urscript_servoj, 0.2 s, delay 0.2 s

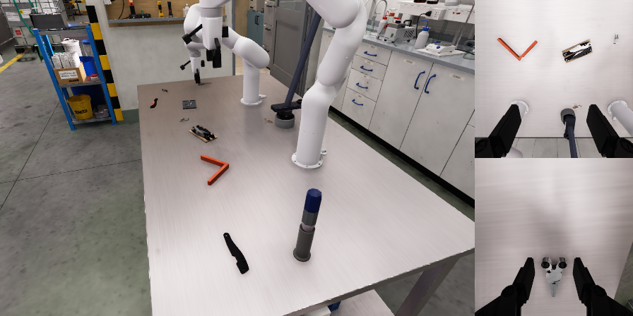R joints 11 54 -75 123 64 60 84, 306 -733 44, 0 0 -100, -8 -100 0, 55. L joints 48 -16 -10 109 -3 86 -141, 379 97 373, 0 0 -100, 0 -100 0, 89. Camera 621 1123 645, -26 -79 -56, -95 31 0
servoj([0.1845, 0.9382, -1.3141, 2.1481, 1.1094, 1.0524, 1.4619]) # right
rq_move(96) # right
servoj([0.8411, -0.2755, -0.1760, 1.9039, -0.0478, 1.5087, -2.4668]) # left
rq_move(0) # left

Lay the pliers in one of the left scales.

servoj([0.1768, 0.9462, -1.3008, 2.1450, 1.1208, 1.0466, 1.4762]) # right
rq_move(107) # right
servoj([0.8412, -0.2749, -0.1761, 1.9031, -0.0476, 1.5094, -2.4669]) # left
